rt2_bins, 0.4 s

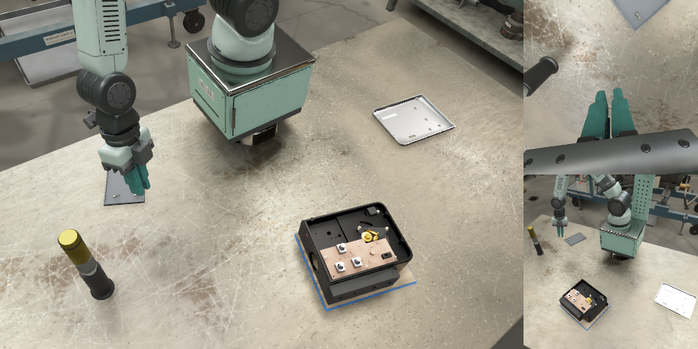R 166 -385 154, 23 -2 -97, -51 85 -14, 10. Camera 662 -489 829, -46 40 -80, 57 82 8

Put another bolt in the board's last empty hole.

0 80 135 78 126 163 207 228
